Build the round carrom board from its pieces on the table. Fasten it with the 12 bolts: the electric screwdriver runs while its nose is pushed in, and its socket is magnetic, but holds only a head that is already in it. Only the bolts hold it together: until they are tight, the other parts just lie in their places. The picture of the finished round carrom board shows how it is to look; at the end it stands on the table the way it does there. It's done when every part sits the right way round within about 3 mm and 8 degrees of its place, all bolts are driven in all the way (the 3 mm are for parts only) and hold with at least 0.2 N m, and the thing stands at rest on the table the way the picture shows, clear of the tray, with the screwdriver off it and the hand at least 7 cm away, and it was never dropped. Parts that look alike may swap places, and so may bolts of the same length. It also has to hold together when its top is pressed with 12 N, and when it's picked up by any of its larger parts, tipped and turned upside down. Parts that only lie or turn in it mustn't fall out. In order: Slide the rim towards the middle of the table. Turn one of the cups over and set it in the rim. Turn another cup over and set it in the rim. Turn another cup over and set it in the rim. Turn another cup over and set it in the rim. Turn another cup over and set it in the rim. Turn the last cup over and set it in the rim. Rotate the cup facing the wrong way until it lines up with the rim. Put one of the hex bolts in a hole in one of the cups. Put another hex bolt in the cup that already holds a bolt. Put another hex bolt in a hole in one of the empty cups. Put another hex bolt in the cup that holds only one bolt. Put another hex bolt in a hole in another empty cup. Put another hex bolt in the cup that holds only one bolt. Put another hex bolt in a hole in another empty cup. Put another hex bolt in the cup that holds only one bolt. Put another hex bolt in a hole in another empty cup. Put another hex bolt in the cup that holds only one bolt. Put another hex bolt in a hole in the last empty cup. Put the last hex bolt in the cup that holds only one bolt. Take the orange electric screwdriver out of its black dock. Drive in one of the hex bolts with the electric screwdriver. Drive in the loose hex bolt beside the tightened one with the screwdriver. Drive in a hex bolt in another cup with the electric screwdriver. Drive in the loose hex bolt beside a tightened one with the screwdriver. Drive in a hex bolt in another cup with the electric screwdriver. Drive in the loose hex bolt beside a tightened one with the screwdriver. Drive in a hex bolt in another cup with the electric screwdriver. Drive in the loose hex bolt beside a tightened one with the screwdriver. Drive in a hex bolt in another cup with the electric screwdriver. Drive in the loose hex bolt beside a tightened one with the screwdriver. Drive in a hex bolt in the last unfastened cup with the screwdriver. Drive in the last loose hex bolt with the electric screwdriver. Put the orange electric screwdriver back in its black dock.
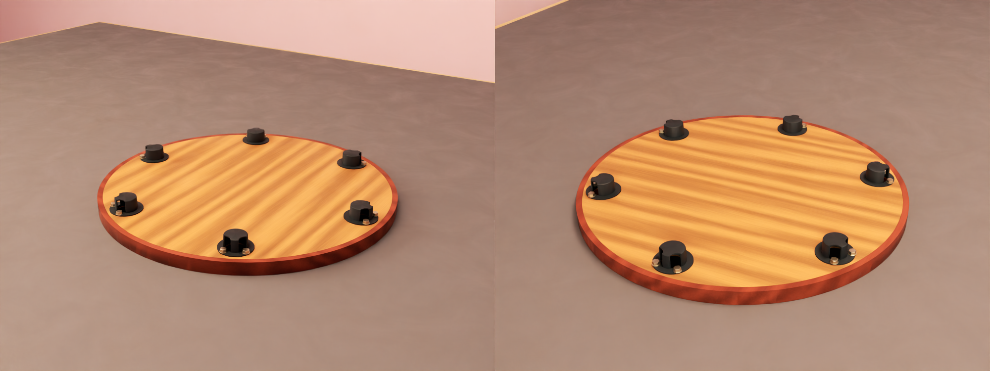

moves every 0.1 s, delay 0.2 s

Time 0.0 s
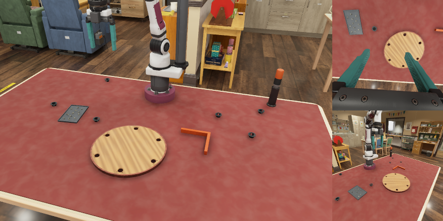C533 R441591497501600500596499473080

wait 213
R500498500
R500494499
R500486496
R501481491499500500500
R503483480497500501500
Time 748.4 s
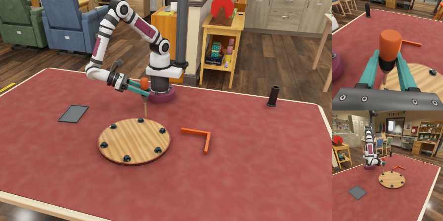C533 R484643503593537496496500400034

hold
hold
R500500500499500500500
hold
hold
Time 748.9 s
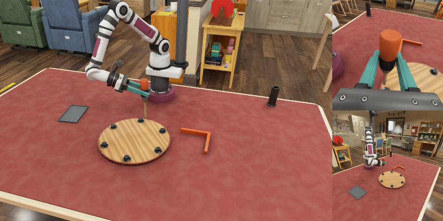C533 R484643503593537496496500400034

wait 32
R497500500
R495501501
R494501501
R495501502
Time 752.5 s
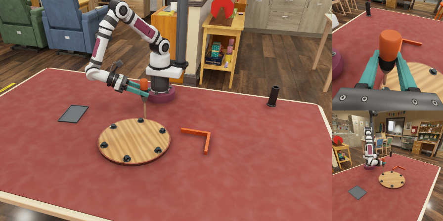C533 R483644503593537496496499400034

R497501501
R499502501
R499502500
hold
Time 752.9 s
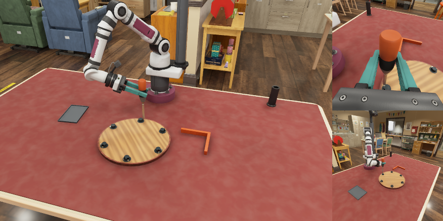C533 R482645504593537496496499400034

R499501500
R499501500
R499501499
R499501499
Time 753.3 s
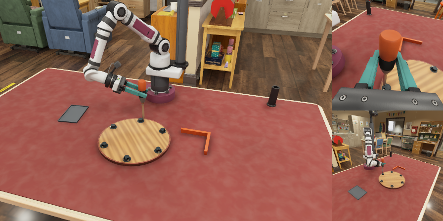C533 R482645504593537496496499400034

R500501500
R500501500
R500502500
hold
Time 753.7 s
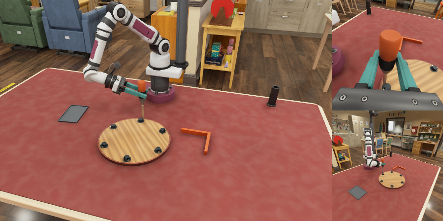C533 R481646503593537496496499400034

R500503500
R500503500
R500504500
hold
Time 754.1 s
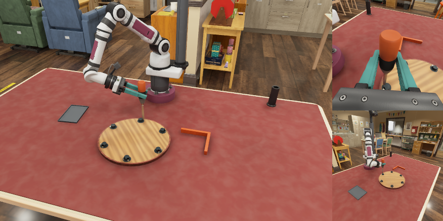C533 R481646503593537496496500400034

R500503500
R500504499
hold
R500503500
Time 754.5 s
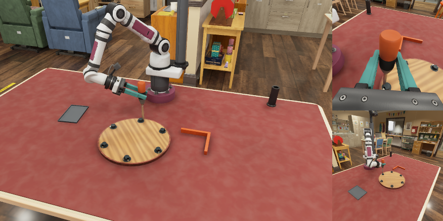C533 R481647503593537496496500400034

hold
hold
R501502501
hold
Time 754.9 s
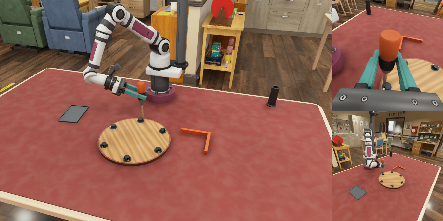C533 R481647503593537496496500400034

hold
R500502500
hold
hold
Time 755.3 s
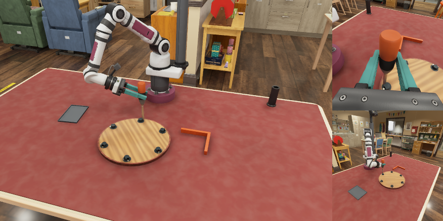C533 R481647503593537496496500400034

R501503501
hold
hold
hold
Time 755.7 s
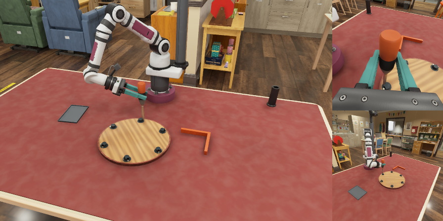C533 R481648504593537496496499400034

hold
R500502500
hold
hold
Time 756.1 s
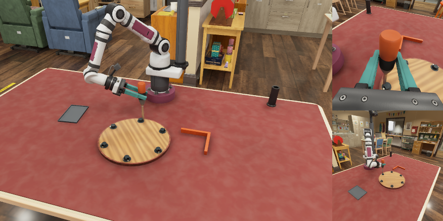C533 R481648504593537496496499400034

hold
R500503500
hold
hold
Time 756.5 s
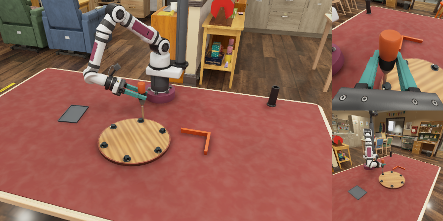C533 R481648503593537496496500400034

hold
hold
R501502500
hold
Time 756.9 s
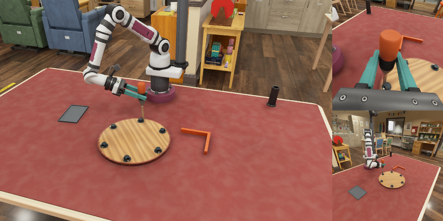C533 R481648503593537496496500400034

hold
hold
hold
hold
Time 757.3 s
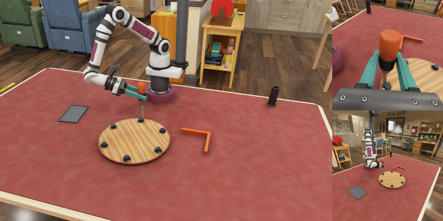C533 R481648503593537496496500400034

hold
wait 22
R501501501
R501499502499500501500
R502499503
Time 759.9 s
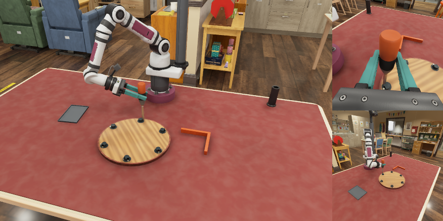C533 R481648503593537496496500400034

R502501504498500501500
R502502506496500502500
R503502509495500502500
R504503511493499503500
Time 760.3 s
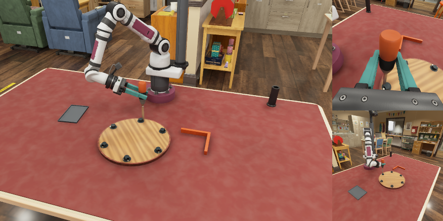C533 R482648504592538494496496400034

R505503512493499504500
R505503512493499504500
R505504512493500504500
R505505512493500504500
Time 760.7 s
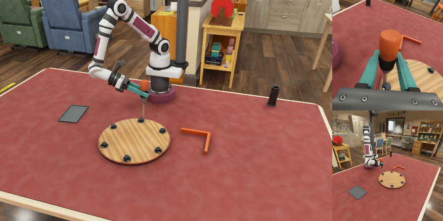C533 R483648508590542490496484401034

R505505512493499504500
R504505512494499504500
R504505511494499503500
R503504508496499503500
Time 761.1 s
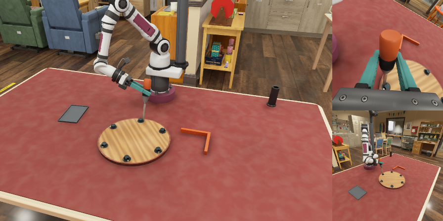C533 R486650513587546482497468405034

R503503506498499502500
R502501504500499501500
hold
R501498502501500500500
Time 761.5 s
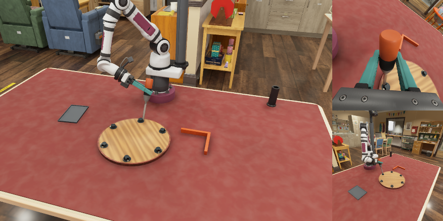C533 R487650515585548479499462408034

R501497502
R500495500501500500500
R500494500
R500494500501500499500
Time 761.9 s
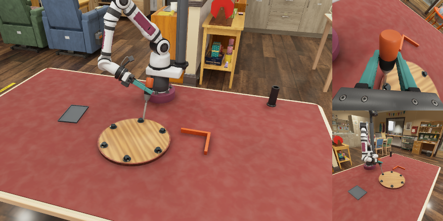C533 R487649516585548480499463407034

R500493500
R499490498501501499500
R498488496503502498500
R496489492506505496500
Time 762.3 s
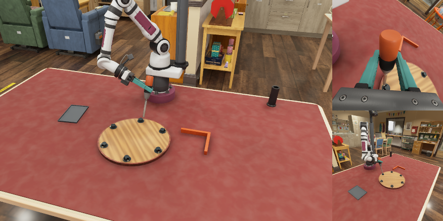C533 R487646516586548480498464407034

R494492489509507494500
R492494486511509493500
R491495484512510492500
R490496484512511492500
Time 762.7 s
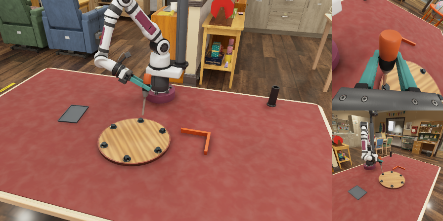C533 R484643511587544478488477404034

R490497486511510493500
R490497487510509494500
R492499490508507495500
R495504494505504497500
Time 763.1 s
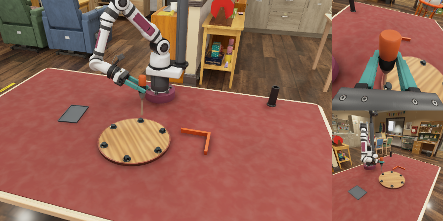C533 R480642506588538473473495404034

R498506497502502499500
R499504499
hold
R500500500
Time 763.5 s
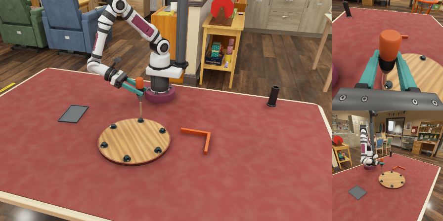C533 R479643504588537471469500405034

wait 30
R499500500
R496500498
R495500497
R494500497
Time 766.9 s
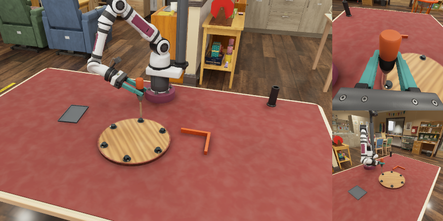C533 R478644504588537471469500405034

R494501498500501500500
R495501498
R497502499
R499502500
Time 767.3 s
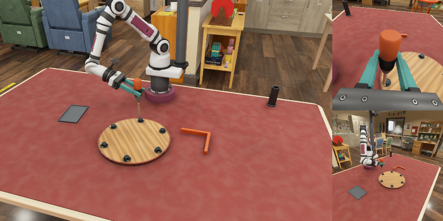C533 R476644503588537471469500405034

R501502500
R501501499
R501501499
R500501500
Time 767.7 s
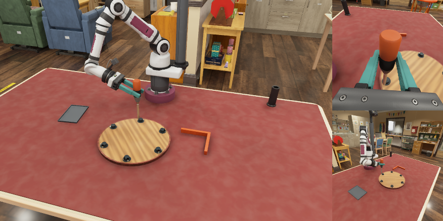C533 R476645503588537471468500405034

R500501500
R500501500
hold
R500500500
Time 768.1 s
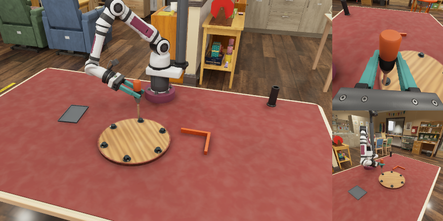C533 R476646502588537471468500405034

hold
R499500500
hold
R499500500
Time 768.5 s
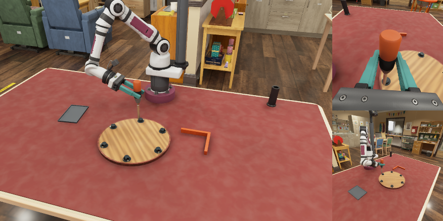C533 R476646502588537471468500405034

hold
hold
hold
hold
R500501500
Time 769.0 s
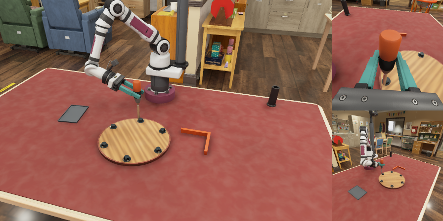C533 R476646502588537471468500405034

R501501500
hold
R501500501
hold
R501500500
hold
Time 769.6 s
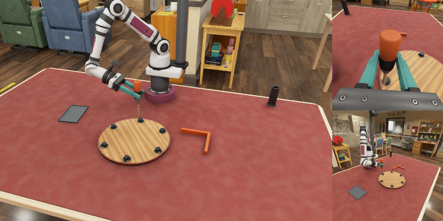C533 R476646503588537470468500405034

hold
R500500500
R500501500
R500502500
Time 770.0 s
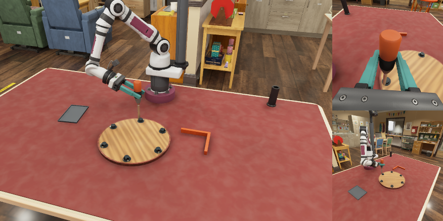C533 R476646502588538471468500405034

R500502500
R500503500
hold
R501503500
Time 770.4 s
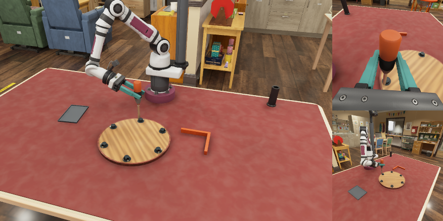C533 R476647502588537471468500405034

R501503500
R501503500
hold
hold
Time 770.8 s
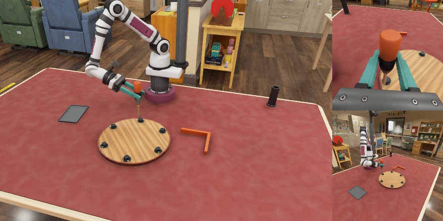C533 R476647502588538471468500405034

hold
hold
hold
hold
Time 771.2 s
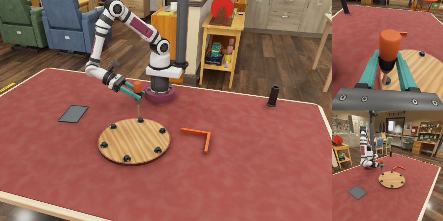C533 R476647502588537471468500405034

hold
hold
hold
hold
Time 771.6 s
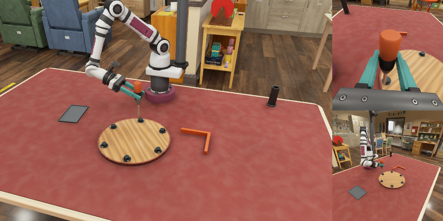C533 R476647502588538471468500405034

hold
hold
hold
hold
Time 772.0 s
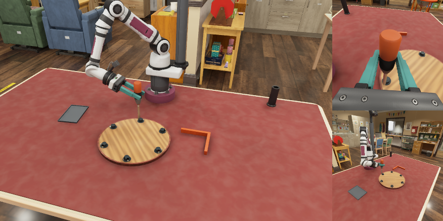C533 R476647502588537471468500405034

hold
hold
R500502500
R500503500
